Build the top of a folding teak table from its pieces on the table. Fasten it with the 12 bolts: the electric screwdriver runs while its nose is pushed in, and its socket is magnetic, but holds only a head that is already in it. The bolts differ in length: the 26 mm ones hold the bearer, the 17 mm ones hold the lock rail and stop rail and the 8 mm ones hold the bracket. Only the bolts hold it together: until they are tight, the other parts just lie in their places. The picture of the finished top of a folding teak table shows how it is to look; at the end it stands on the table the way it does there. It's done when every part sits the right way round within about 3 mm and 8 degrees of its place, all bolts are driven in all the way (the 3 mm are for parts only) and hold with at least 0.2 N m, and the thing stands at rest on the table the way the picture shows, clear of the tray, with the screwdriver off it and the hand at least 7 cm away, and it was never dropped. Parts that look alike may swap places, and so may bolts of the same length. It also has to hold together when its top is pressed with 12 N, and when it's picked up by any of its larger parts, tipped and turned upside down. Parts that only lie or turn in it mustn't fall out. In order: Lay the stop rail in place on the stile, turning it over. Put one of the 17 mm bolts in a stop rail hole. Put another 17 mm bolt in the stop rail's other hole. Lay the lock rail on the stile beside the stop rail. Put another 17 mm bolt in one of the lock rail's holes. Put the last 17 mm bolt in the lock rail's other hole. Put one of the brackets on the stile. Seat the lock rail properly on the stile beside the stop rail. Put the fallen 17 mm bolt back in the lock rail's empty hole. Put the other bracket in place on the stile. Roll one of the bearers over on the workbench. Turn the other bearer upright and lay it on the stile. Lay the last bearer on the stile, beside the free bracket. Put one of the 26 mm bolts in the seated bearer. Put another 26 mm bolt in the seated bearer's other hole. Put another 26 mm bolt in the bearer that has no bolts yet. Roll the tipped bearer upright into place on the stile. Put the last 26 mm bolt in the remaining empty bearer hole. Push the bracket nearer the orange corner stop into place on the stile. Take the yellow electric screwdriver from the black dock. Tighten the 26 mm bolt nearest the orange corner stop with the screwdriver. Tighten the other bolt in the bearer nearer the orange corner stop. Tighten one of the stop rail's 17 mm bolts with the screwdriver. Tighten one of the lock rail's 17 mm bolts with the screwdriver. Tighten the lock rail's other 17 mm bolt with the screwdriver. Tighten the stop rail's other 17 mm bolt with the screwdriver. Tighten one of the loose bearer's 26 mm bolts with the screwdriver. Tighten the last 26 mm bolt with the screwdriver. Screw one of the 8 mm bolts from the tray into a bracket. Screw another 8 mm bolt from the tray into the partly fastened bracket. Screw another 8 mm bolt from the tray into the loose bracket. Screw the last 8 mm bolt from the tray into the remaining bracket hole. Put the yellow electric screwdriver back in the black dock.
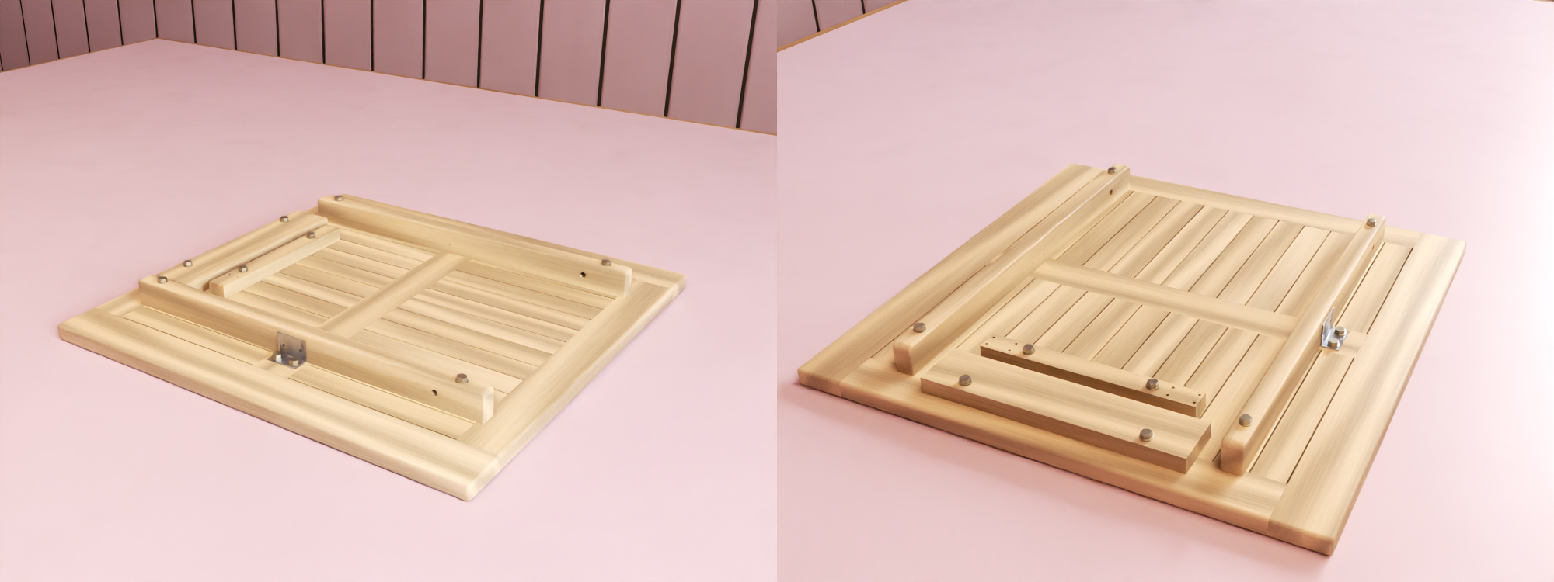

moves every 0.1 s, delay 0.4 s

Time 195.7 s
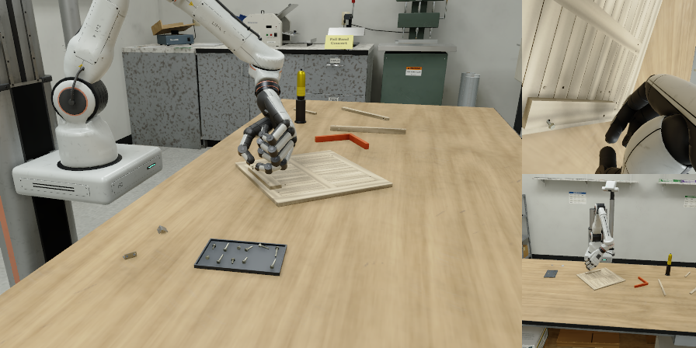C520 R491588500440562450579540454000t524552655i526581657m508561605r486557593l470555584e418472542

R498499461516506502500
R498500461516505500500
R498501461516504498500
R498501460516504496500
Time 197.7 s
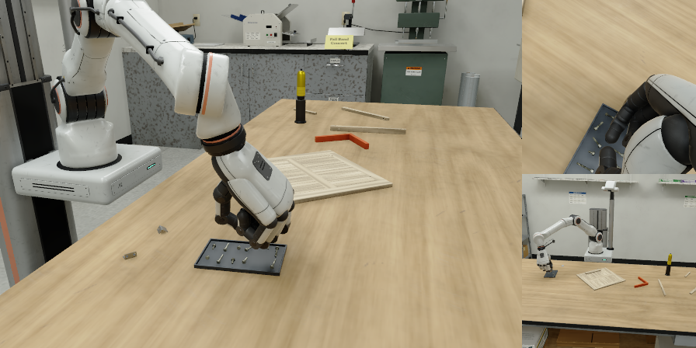C520 R488591420471590532594534489000t524552655i526581657m508561605r486557593l470555584e417498481

R498500488497501491500
R499501494498501495500
R499499498
hold
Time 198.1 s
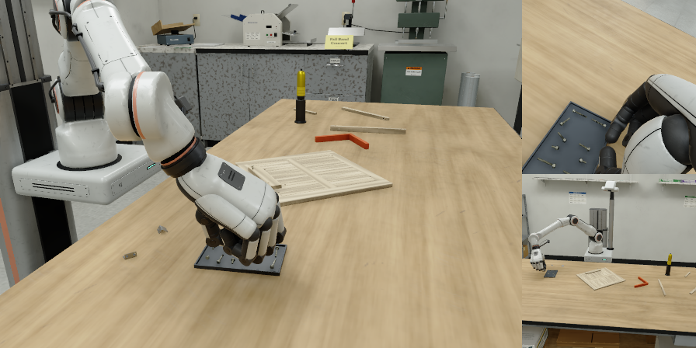C520 R487592408493595529598512485000t524552655i526581657m508561605r486557593l470555584e411499477

hold
hold
R500499502
hold
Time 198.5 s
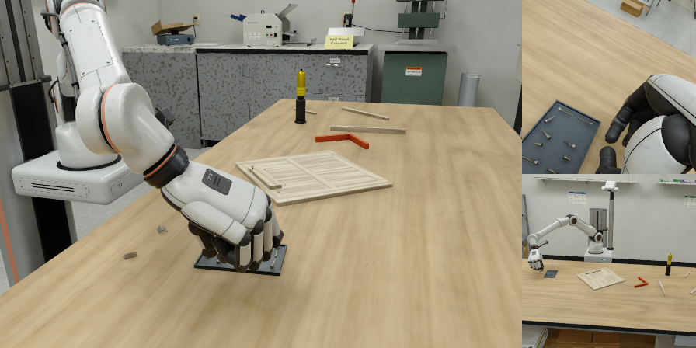C520 R487592402504597525599500483000t524552655i526581657m508561605r486557593l470555584e408499475

hold
R499499501500500499500
hold
hold
hold
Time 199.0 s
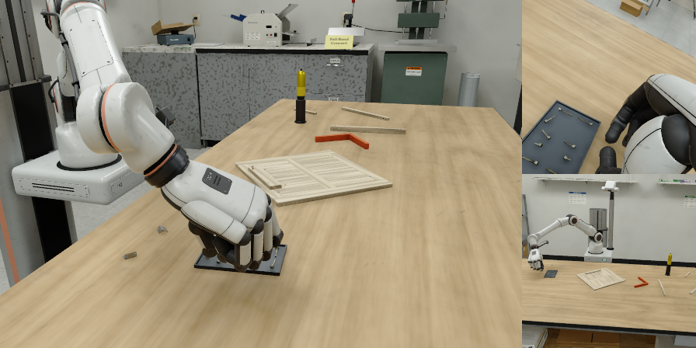C520 R487592402504597525599501483000t524552655i526581657m508561605r486557593l470555584e408499476

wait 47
R498498502500502502500
R496498504501506506500
R495498505501507506500
R497499504501504504500
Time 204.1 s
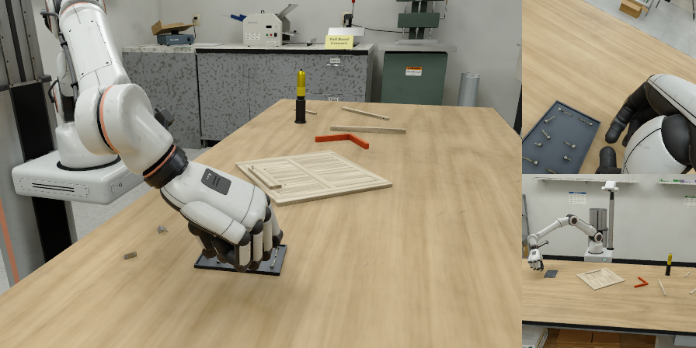C520 R487592402505597525599500483000t524552655i526581657m508561605r486557593l470555584e408499475

R498498502500501501500
hold
hold
hold
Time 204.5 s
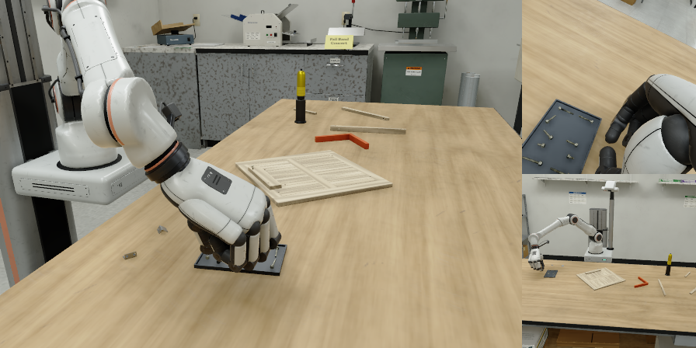C520 R485592403500596526597506476000t524552655i526581657m508561605r486557593l470555584e408497477

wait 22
R500500503
R503504510500498500500
R505508518500496500500
R505509521500496500500
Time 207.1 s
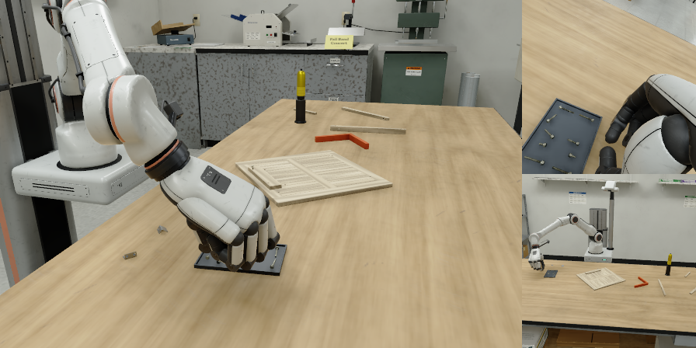C520 R485592403500596526597507475000t524552655i526581657m508561605r486557593l470555584e408496478

R505508520500497500500
R504508515500497500500
R502509509
R500509504
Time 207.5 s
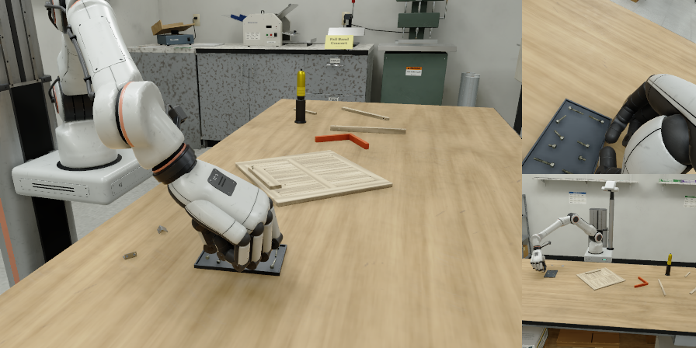C520 R487595408499596527597507479000t524552655i526581657m508561605r486557593l470555584e409496479

R499506502
R499502501
hold
hold
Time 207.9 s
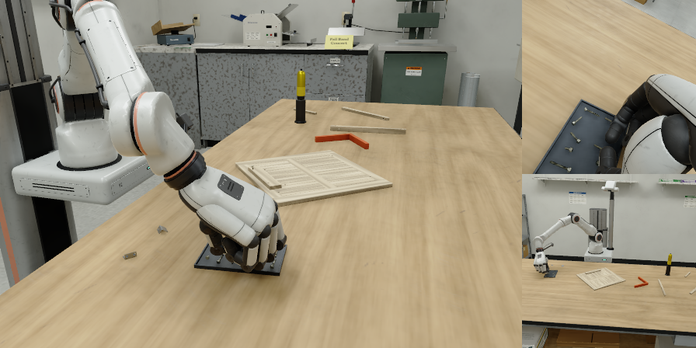C520 R488600414498596527598507482000t524552655i526581657m508561605r486557593l470555584e410495480

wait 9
R499500501
R499502501
hold
R500501501
R500501501
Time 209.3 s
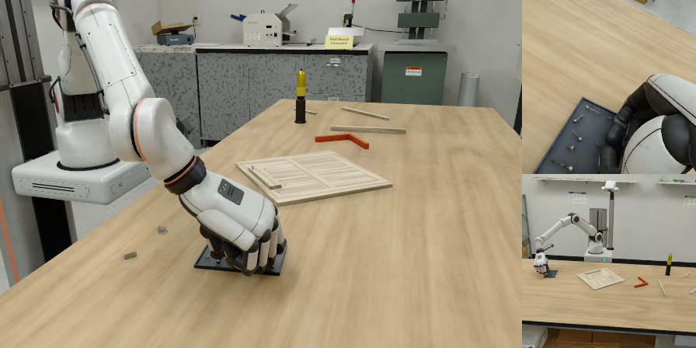C520 R488601414498596527598507482000t524552655i526581657m508561605r486557593l470555584e411495480

hold
R499501501
Rt500503500i500498500
Rt500505500i500496501
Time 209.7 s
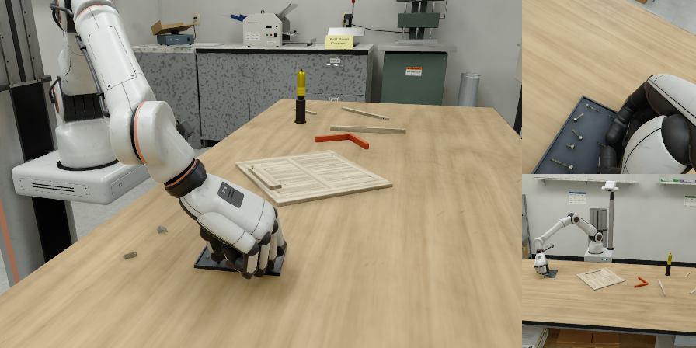C520 R488602414498596527598507482000t524552655i526581657m508561605r486557593l470555584e411496480

Rt500505500
Rt500504500i500496501
Rt500500499i500499500
Rt500501499i500498499m500501498r500500498l500501498
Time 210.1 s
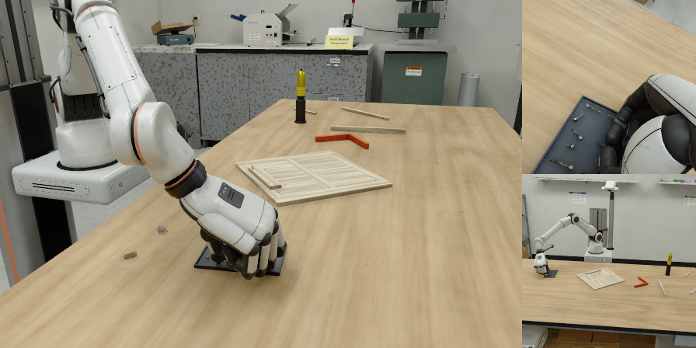C520 R488602414498596527598507482000t524554655i526580656m508561605r486557593l470555584e411496480

Rm500500496r500500496l501501497
Rt500502499i500497499m501500495r500500496l501501496
Rm500500495r500500496l501501496
Rr500501497l500501497
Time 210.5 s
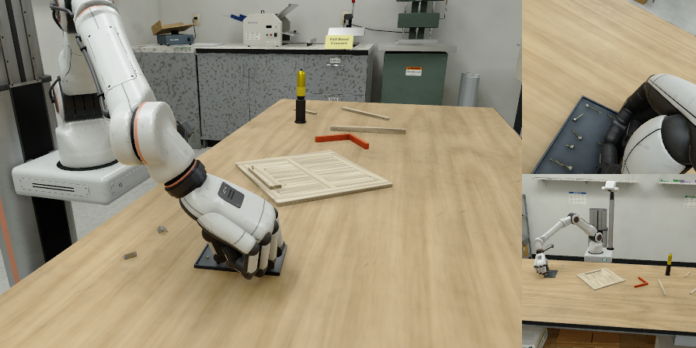C520 R488602413498596527598507482000t524557655i526578657m508561605r486557593l470555584e411496480

Ri500498499m500501497r500501497
R499500501
R499498501l500500499
R499494501
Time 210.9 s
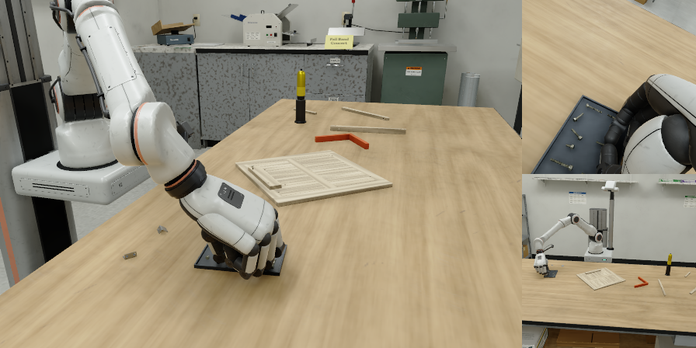C520 R488602413498596527598507482000t524556654i526577656m509562599r486557588l470557580e411496480

R499488501r500501499
R499484501
R499483501
R500487501
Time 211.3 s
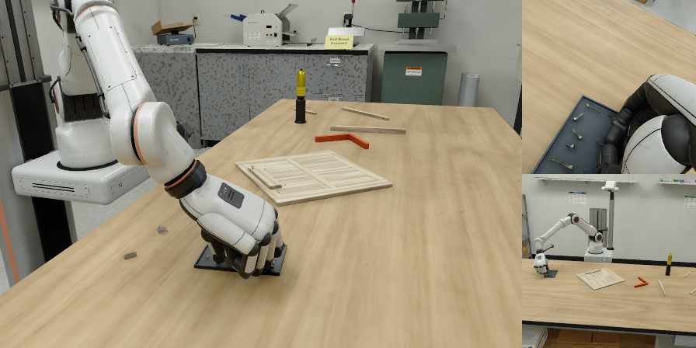C520 R488602414498596527598507482000t524556655i526577656m509563597r486558586l470557578e411496480

R500493501
hold
hold
hold
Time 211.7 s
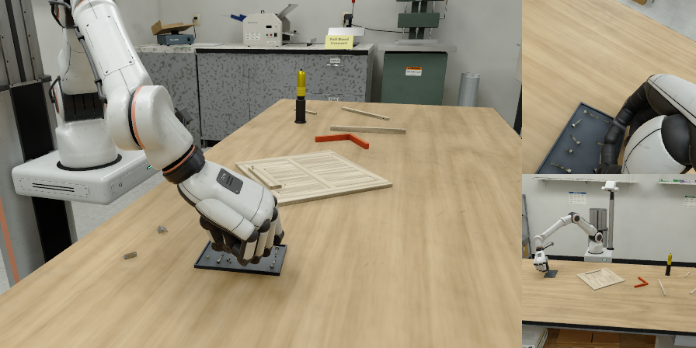C520 R488596414498596527598507482000t524556655i526577656m509563597r486559586l470557578e410494481

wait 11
R500498504500500502500
R501498508500500505500
R504497514499500508500
R505496519499500511500
R506496524498500515500
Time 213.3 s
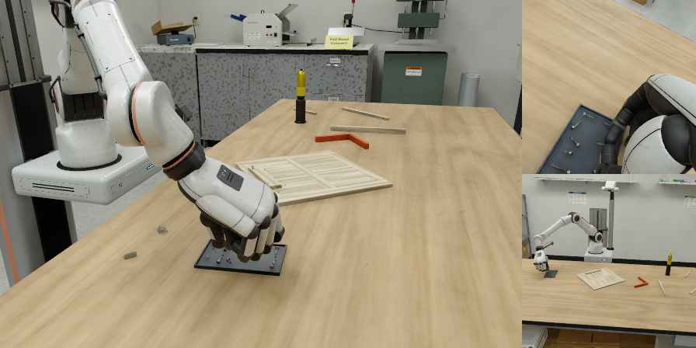C520 R488595414498596527598507482000t524556655i526577656m509563597r486559586l470557578e410493481

R507496528496500517500
R508494531494501517500
R507494531492501516500
R507495532490500515500
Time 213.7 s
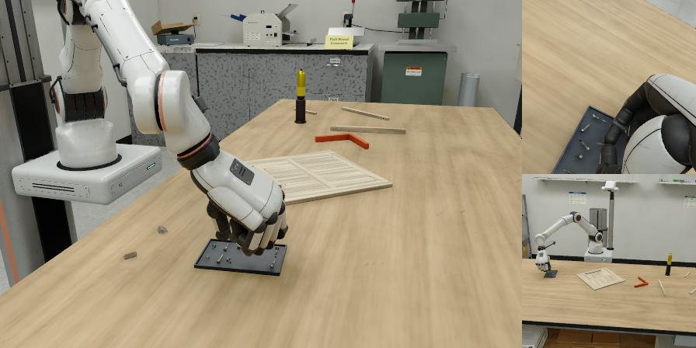C520 R489595419487595527597518482000t524556655i526577656m509563597r486559586l470557578e413492485

R507496533489499514500
R507495534487499513500
R507495537485499511500
R506495537484498508500
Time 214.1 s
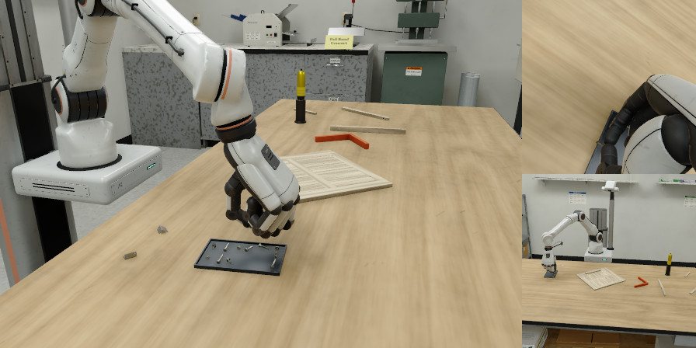C520 R491593429467592521590538478000t524556655i526577656m509563597r486559586l470557578e418487494

R505495538484497505500
R505495539484495503500
R504495539484494501500
R503496539484493498500
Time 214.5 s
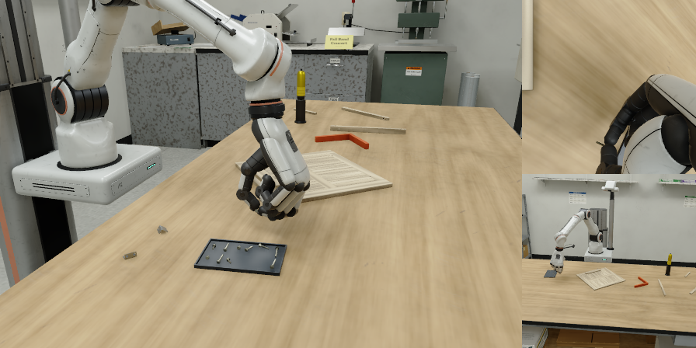C520 R493591444447585503580551469000t524556655i526577656m509563597r486559586l470557578e422482507

R502496537485492496500
R502495537486491494500
R502495537488490493500
R501496535490490492500
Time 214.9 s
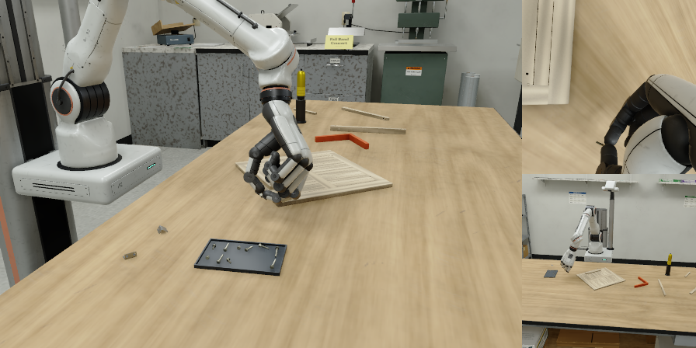C520 R496589459444580479580546461000t524556655i526577656m509563597r486559586l470557578e419475521

R500496533492489491500
R500495532494488490500
R500495531495487490500
R500496527497488491500
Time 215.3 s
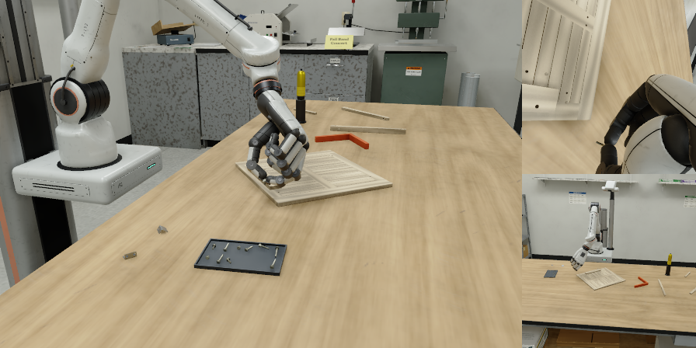C520 R498587474456577455589530464000t524556655i526577656m509563597r486559586l470557578e411469532

R499497522499490493500
R499499515500493495500
R499500509500495497500
R499500504
